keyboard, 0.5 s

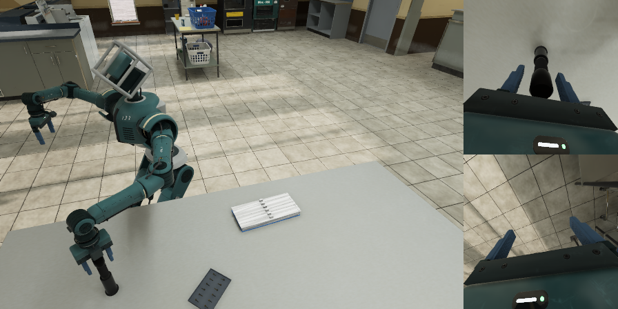R -968 738 1235, -1 100 0, 11 0 -99, 110. L -448 833 552, 0 100 0, 72 0 70, 64. Base. Camera 999, 0 57 82, 100 0 0

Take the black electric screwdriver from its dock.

L> f26
